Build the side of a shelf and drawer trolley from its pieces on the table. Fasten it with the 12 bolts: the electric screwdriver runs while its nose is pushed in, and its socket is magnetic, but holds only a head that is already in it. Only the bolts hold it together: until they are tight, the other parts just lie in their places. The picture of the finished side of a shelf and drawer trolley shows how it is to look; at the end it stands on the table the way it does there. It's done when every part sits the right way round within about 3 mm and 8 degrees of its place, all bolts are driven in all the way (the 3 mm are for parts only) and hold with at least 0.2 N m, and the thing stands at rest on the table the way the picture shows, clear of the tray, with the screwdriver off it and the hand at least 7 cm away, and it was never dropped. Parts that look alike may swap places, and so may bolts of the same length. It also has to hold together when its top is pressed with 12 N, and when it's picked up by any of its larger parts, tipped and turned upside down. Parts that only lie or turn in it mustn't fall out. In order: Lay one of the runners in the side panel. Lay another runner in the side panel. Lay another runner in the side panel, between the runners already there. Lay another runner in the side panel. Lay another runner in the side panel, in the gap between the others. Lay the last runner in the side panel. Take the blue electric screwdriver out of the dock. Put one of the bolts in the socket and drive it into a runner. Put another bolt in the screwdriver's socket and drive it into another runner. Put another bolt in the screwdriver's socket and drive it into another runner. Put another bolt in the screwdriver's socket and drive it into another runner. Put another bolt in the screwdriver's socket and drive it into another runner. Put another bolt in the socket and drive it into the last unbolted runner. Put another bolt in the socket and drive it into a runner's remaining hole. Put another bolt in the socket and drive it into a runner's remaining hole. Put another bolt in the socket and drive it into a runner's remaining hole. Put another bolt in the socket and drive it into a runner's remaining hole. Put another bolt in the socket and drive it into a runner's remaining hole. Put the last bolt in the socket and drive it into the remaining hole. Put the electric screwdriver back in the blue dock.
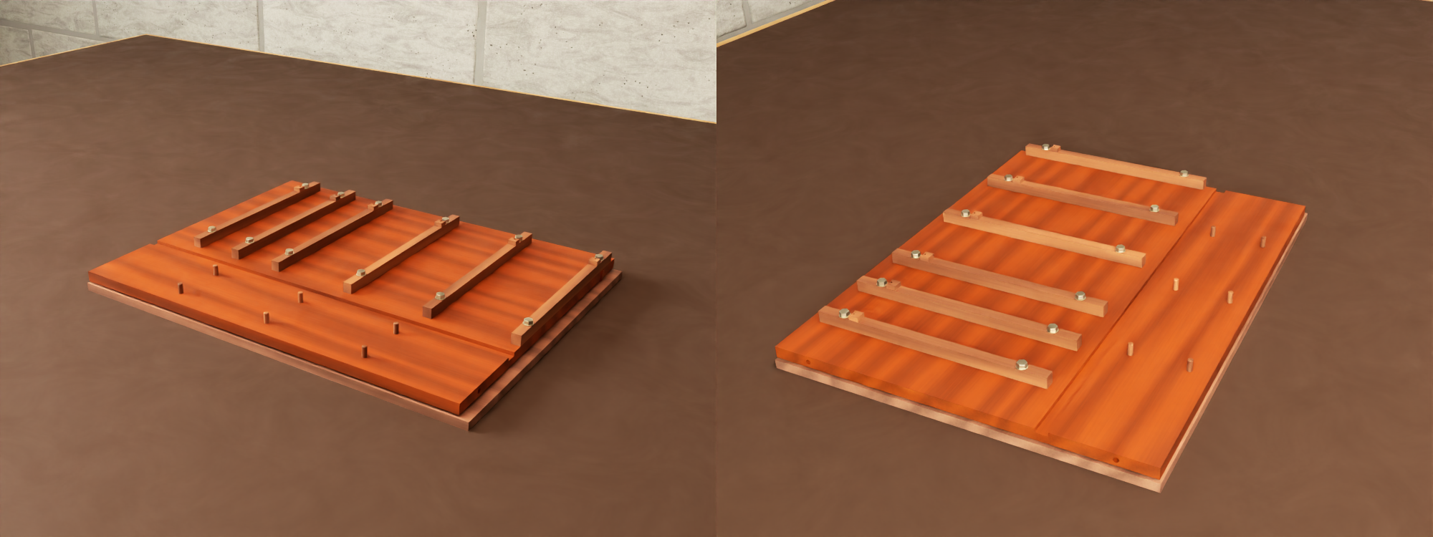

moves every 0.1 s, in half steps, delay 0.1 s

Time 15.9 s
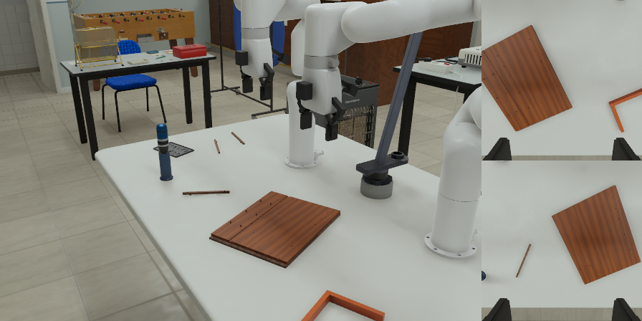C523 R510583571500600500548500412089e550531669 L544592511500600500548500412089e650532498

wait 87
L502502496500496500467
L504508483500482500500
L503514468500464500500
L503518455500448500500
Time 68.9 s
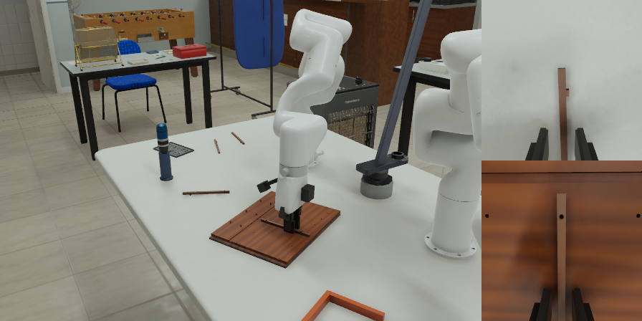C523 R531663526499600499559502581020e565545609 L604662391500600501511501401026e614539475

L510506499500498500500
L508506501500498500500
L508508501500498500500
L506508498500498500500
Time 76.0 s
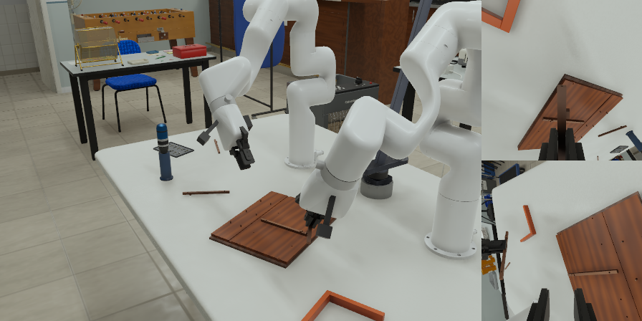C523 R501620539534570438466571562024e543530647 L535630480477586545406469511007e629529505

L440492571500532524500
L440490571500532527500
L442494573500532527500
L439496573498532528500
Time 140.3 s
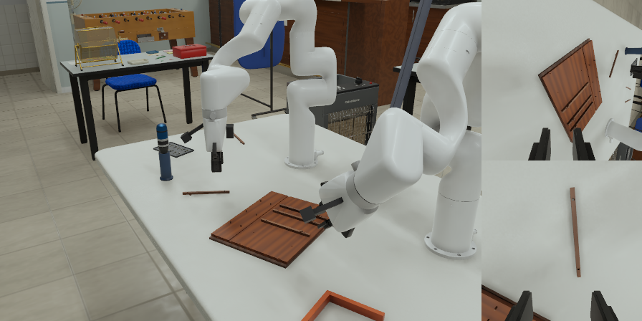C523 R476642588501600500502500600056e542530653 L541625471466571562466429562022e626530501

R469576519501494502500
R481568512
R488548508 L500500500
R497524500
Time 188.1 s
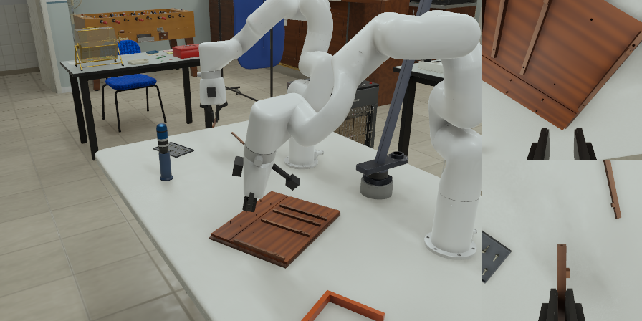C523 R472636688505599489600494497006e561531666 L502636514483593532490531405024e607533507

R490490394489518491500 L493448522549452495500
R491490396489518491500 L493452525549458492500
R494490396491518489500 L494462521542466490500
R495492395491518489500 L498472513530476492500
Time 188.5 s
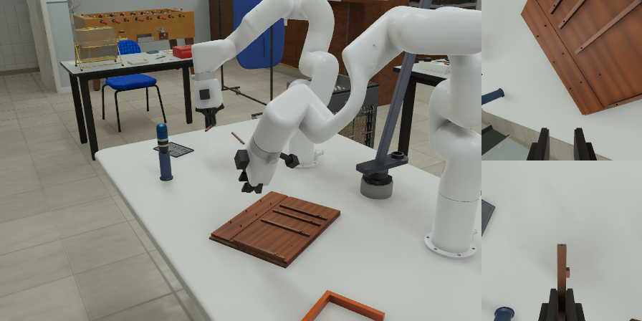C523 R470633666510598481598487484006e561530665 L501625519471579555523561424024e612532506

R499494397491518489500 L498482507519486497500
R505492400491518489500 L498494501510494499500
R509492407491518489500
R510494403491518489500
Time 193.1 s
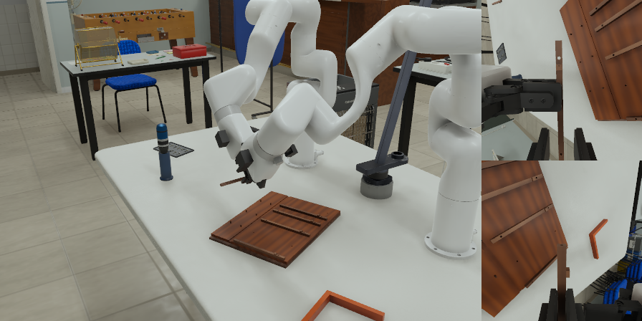C523 R504625534533571438534429438006e544531640 L500621521467571563534571438024e613532505

L493516517
L492516515
L492512515
L495512512
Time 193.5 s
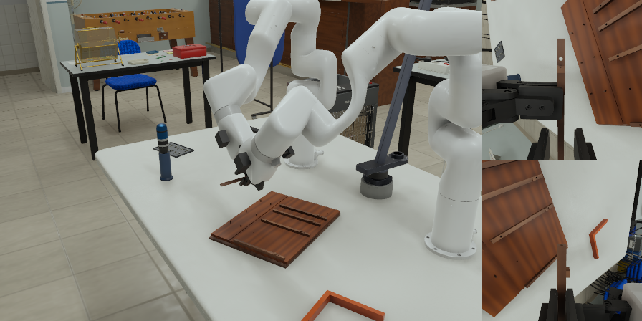C523 R504625534533571438534429438006e544531640 L499624524467571562536571439024e611532506

L497508508
L497504505
hold
L500502500
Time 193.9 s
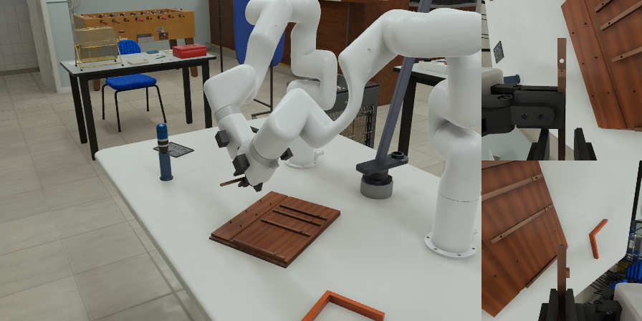C523 R504625534533571438534429438006e544531640 L498626526467571562536570439024e610533506

L500500500
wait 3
L500500500500500500476
hold
hold
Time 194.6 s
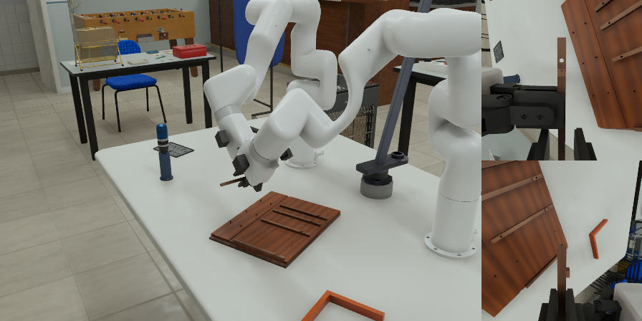C523 R504625534533571438534429438006e544531640 L498626526467571562536570439023e610533506

hold
hold
hold
hold
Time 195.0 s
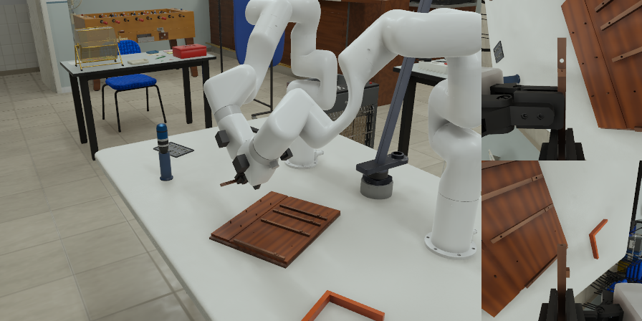C523 R504625534533571438534429438006e544531640 L498626526467571562536571439006e610533506

hold
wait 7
R500500500500500500515
hold
hold
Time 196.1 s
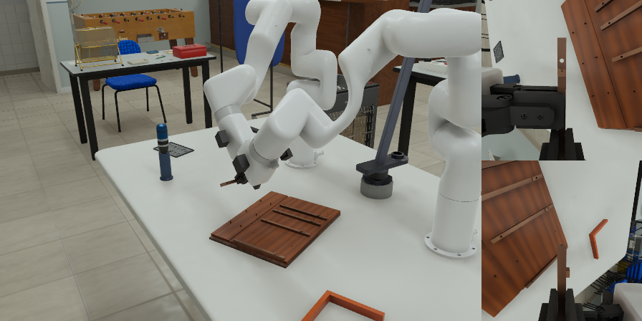C523 R504625534533571438534429438008e544531640 L498626526467571562536570439006e610533506

hold
hold
hold
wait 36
R497494505
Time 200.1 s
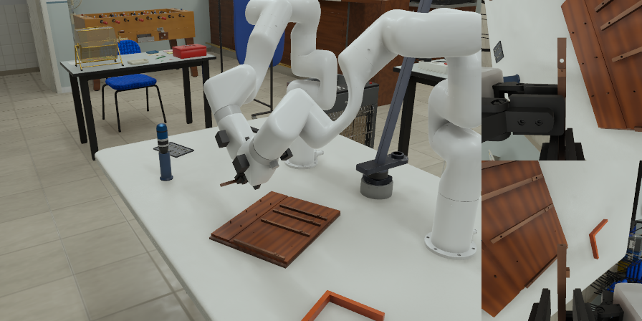C523 R504625534533571438534429438022e544531640 L498626526467571562536570439006e610533506

R489480518
R475468535500500503534
R458464555501496504500
R447472570502492509500 L502502499496502501500
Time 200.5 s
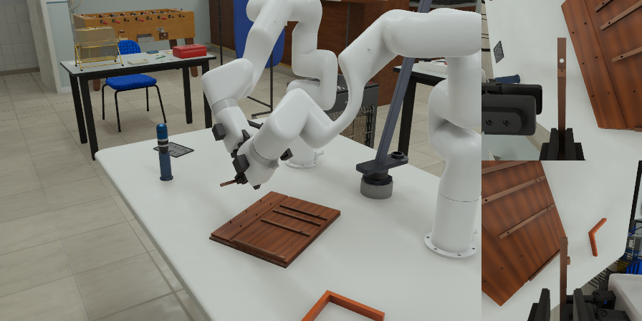C523 R501621539533571438535430438026e546530643 L498626526467571562536571439006e610533506

R436490572503488513500 L507512496484512506500
R433506572505486514500 L516522494471524510500
R429512573503484516500 L523534493460536509500
R430510575503484516500 L525542489451544508500
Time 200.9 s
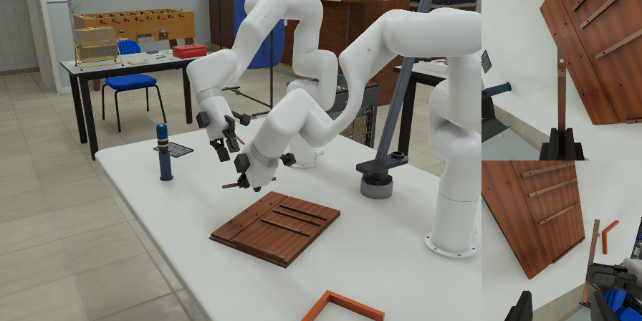C523 R486619557530576442549436441056e546530648 L501630524472580553521559422006e610532507

R431510576505484517500 L528546489447550507500
R436510578505482517500 L529546488450552504500
R444514584506482516500 L530544489450554501500
R453512586506482516500 L532546488452556497500
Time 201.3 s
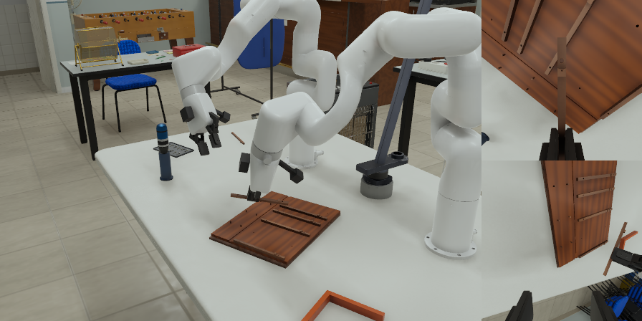C523 R472622574527581448564445446056e543530648 L507639521484594530485527405006e609533508

R459508595506482516500 L529542488454560493500
R464506598506482516500 L525540486458556489500
R477506595506482516500 L520540490468544488500
R487510594506482516500 L517546493478534490500
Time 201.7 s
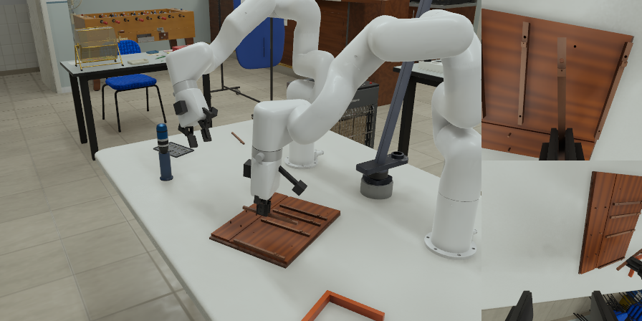C523 R465623592524586454575454453056e544530650 L512647519496600507452504412006e607534510

R493510594506482513500 L510552494488518495500
R497512596506480513500 L504552499495508497500
R500512596506482513500 L501546502
R502512602506482513500 L498538501
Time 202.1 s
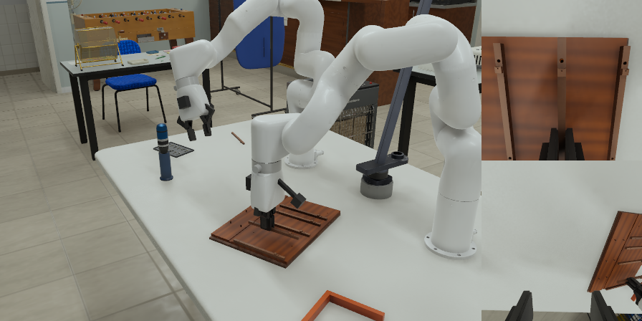C523 R464625612520590461586464463056e548529655 L514658518501600499441499419006e601536511

R504508601508482512500e522502528 L499522498
R508510603508480512500
R514510597508480512500
R520514595508480512500
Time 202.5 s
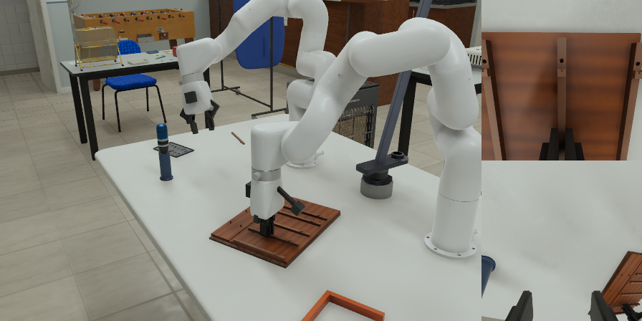C523 R466628634517593467593474473056e553529660 L513662518500600499441499419006e597538512

R519512598508480512500
R521512599509480511500
R522512598509480511500
R524514594508482509500
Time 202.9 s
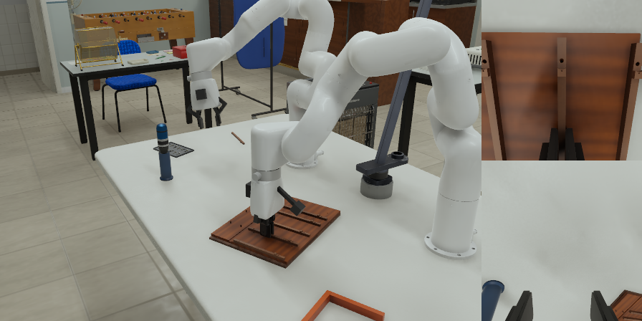C523 R470630655513596475598483487056e560530665 L513662518500600499441499419006e597538512

R524512594508482509500
R525510598509480511500
R531510595509480511500
R537514590509480508500
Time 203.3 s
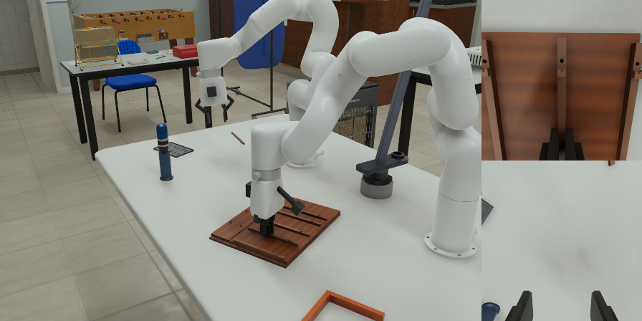C523 R476633675509598482600491500056e566532667 L513662518500600499441499419006e597538512

R537516593509480508500
R534518593509480508500e524508509
R534516590509480508500
R534516590511480506500
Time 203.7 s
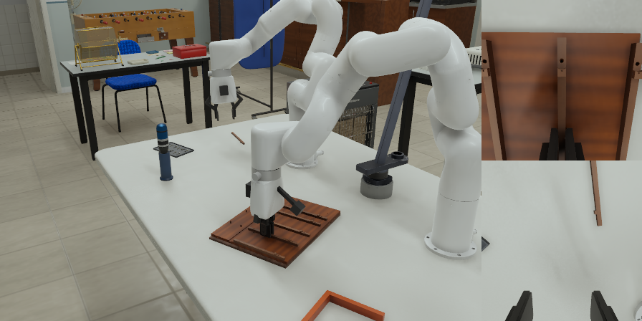C523 R483637695505599488599496514056e572533668 L513662518500600499441499419006e597538512

R534516593512480508500
R533522591511480506500
R531532590510482505500
R522546576508486503500
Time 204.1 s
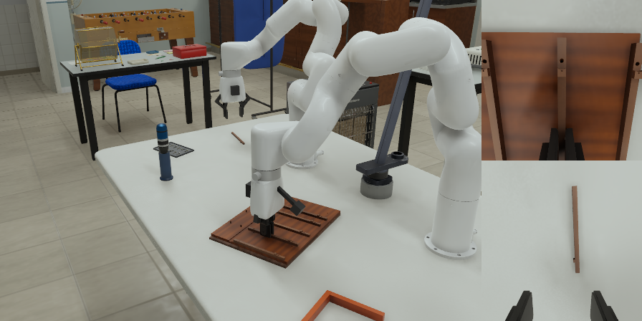C523 R491641714502600496596500529056e574534668 L513662518500600499441499419006e597538512

R515568556505492503500
R505580533e398486499
R502564517e408492493
R500540516
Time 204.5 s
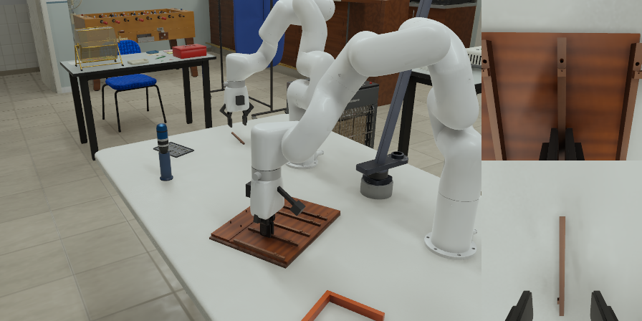C523 R494655724501600498594500535056e558531669 L513662518500600499441499419006e597538512

R498518510
hold
L500500500
hold
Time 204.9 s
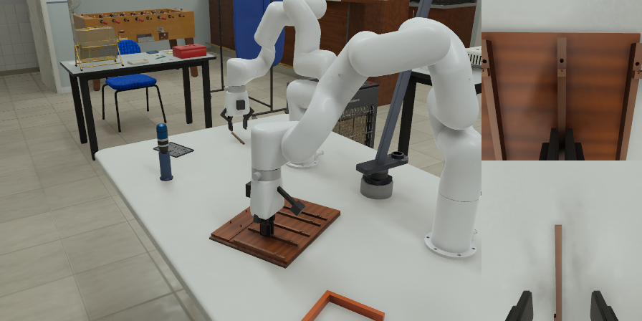C523 R494658726500600499594500534056e551531669 L513662518500600499441499419006e597538512

hold
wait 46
L498502501501502502500
L497504503503502500500
hold
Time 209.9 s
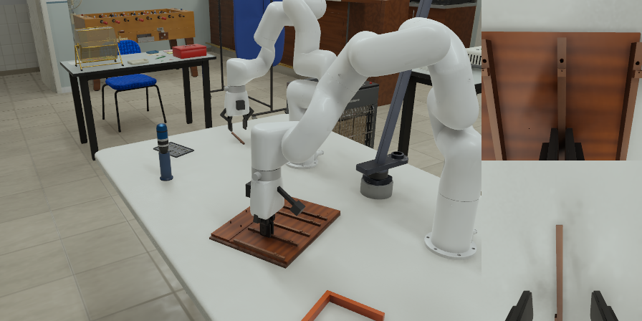C523 R494658726500600499594500534056e550531669 L513662519500600499441499419006e597538512

L498504501
hold
L500504500
L500504500
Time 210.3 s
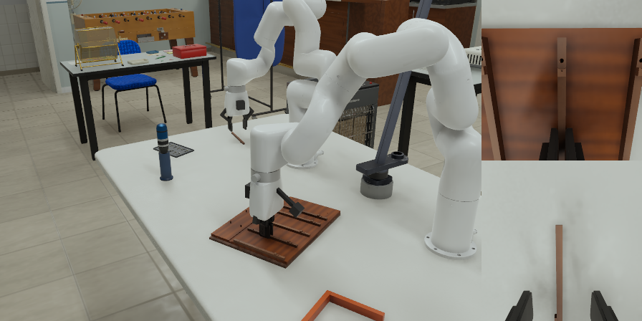C523 R494658726500600499594500534056e550531669 L513663519500600500441500419006e596538512

hold
L501504502
L500500500
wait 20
L500500500500500500514
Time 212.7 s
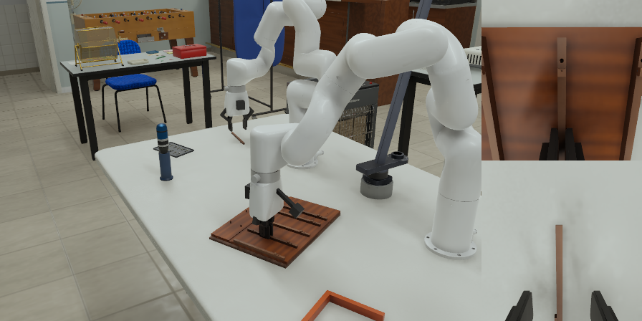C523 R494658726500600499594500534056e550531669 L513663519500600500441500419006e596539512

hold
hold
hold
hold
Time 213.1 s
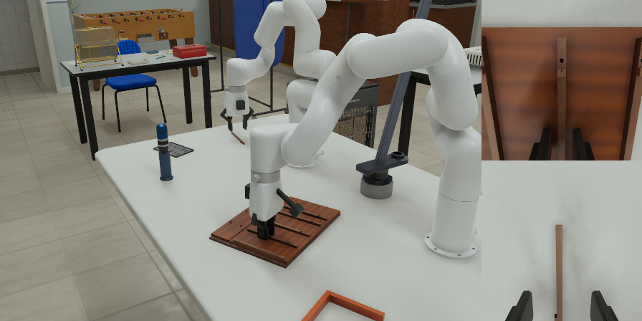C523 R494658726500600499594500534056e550531669 L513663519500600500441500419020e596539512

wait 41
R500500500500500500470
R498502501
R497508505
R495510507
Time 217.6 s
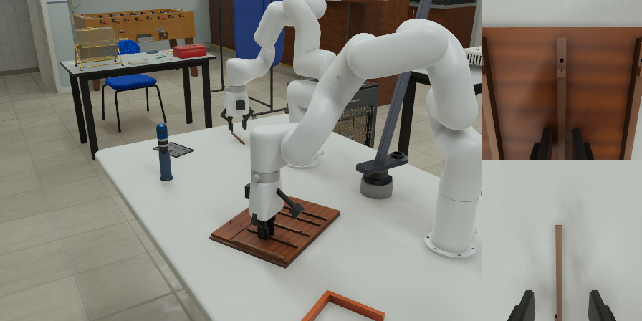C523 R494659726500600499594500534043e552531671 L513663519500600500441500419020e596539512

R497510505
R495508504
R497510505
R495510504
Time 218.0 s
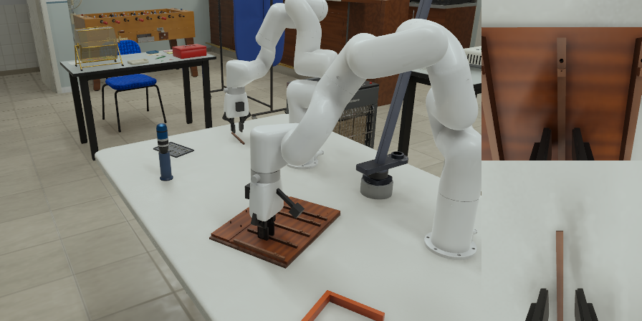C523 R493661727500600499594500534026e553532675 L513663519500600500441500419020e596539512

R498510504
R495510504
R497510505
R495508504
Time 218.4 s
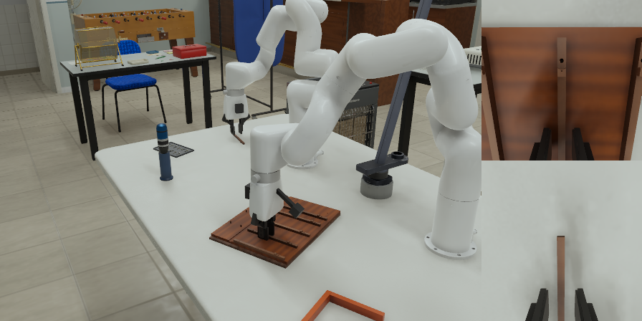C523 R492663728500600499594500534026e554534679 L513663519500600500441500419020e596539512

R497508503
R498510501
R500510500
R500510500
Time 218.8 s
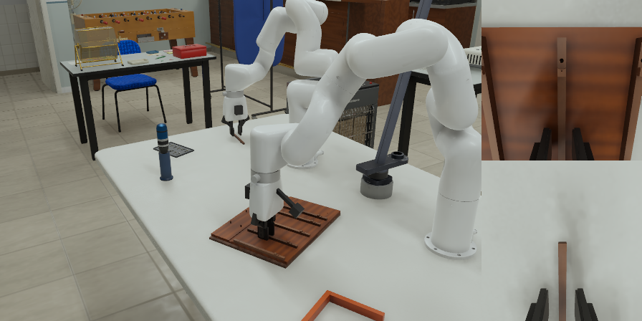C523 R492665729500600499594500534026e554535682 L513663519500600500441500419020e596539512

R500510500
R502510499
hold
hold
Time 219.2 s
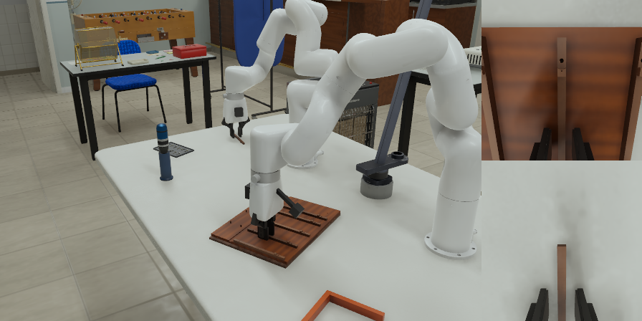C523 R492667729500600499594500534026e554536684 L513663519500600500441500419020e596539512

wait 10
R500500500500500500474
hold
hold
hold
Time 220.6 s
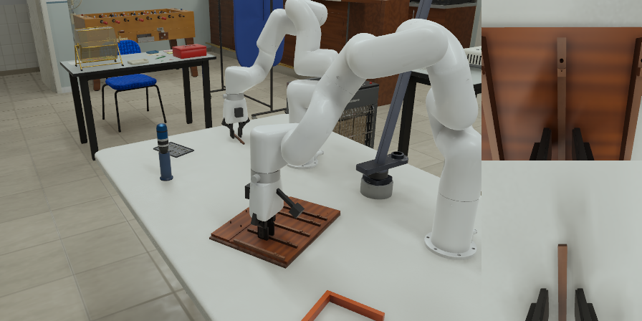C523 R492667728500600499594500534024e554536684 L513663519500600500441500419020e596539512

hold
hold
hold
hold
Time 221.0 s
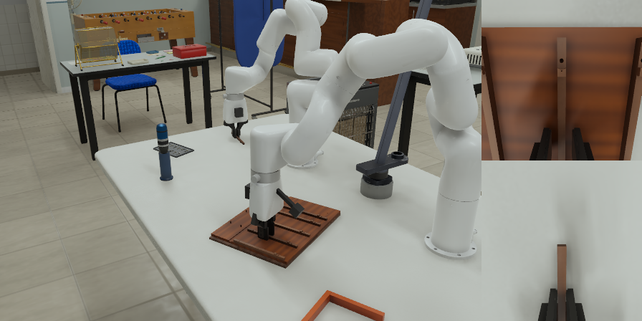C523 R492667728500600499594500534007e554536684 L513663519500600500441500419020e596539512

hold
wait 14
R501492502 L500496500500500500504
R501470502 L500480500
R503452500 L500466500
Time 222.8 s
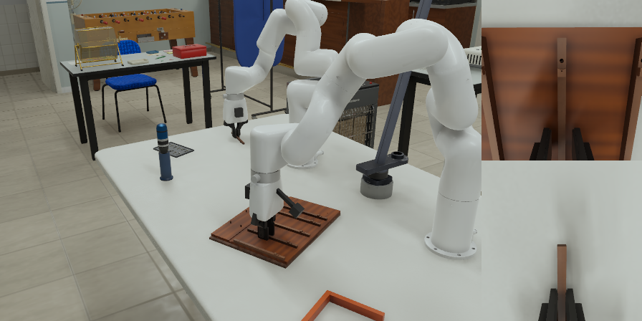C523 R492667728500600499594500534006e554536684 L513663519500600500441500419020e596538512

R502454499 L498458501501504502500
R503460497499498498500 L498460501503506500500
R500460497499496498500e477486440 L497456503503508500500
R499454487496492498500e519492470 L497458503505520503500
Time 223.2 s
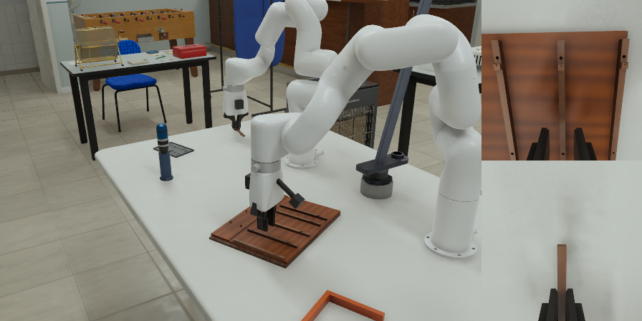C523 R492656728500600499594500535006e550531668 L513654519500600501439501421024e602535511

R503436476492486497500 L495458507512544511500
R502416466492482497500 L497460505517562517500
R491418447490478495500 L495460507520570523500
R481440424489474494500 L494464508520572525500
